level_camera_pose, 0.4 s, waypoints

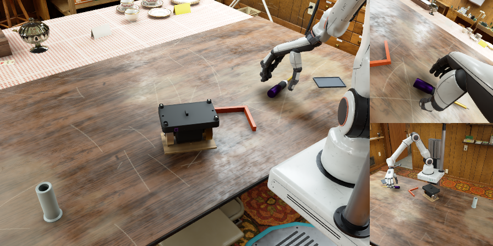R 364 712 1225, -14 97 -18, -79 0 62, 91, tips 22 12 177, 30 125 178, 6 124 178, -17 122 172, -40 131 154. Camera 766, 0 60 80, 100 0 0
R591678556486597482421500562091t500500500i500500500m500500500r500500500l500500500

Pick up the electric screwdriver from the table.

R591683556486598483421500562068t500509500i500488500m500487500r499488500l501482502
